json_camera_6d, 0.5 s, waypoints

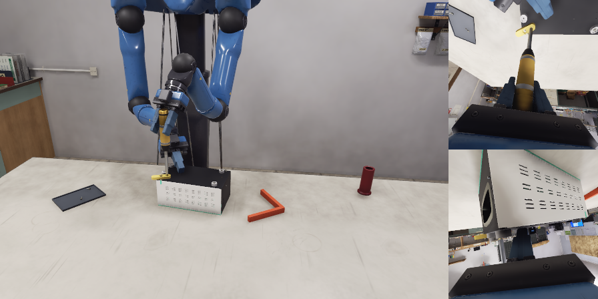R -146 62 1110, 35 73 -58, 92 -14 37, 0. L -192 -60 1001, -29 93 -22, 89 19 -41, 34. Base. Camera 609, 1 -92 -39
{"right": {"position": [-0.146, 0.062, 1.110], "rotation": [-0.190, 0.665, 0.722, 0.916, -0.143, 0.374], "gripper": 0.000}, "left": {"position": [-0.192, -0.060, 1.001], "rotation": [0.339, 0.315, 0.886, 0.894, 0.185, -0.408], "gripper": 0.034}, "base": [0.000, 0.000, 0.000]}

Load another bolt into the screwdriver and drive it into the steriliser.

{"right": {"position": [-0.147, 0.070, 1.115], "rotation": [-0.195, 0.647, 0.737, 0.917, -0.145, 0.370], "gripper": 0.002}, "left": {"position": [-0.192, -0.057, 1.001], "rotation": [0.339, 0.314, 0.887, 0.894, 0.186, -0.408], "gripper": 0.024}, "base": [0.000, 0.000, 0.000]}
